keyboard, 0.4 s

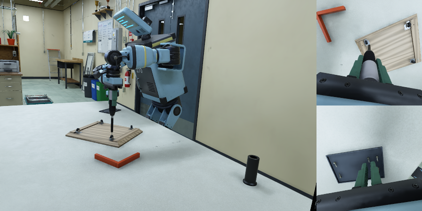R -331 386 1737, 0 100 0, 38 0 92, 9. L -202 220 1064, 1 100 0, -55 0 84, 31. Base. Camera 419, 1 20 98, 100 -6 0

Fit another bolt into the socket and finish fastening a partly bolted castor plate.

R> a1 f18 w1 q1 L> d1 f19 x31
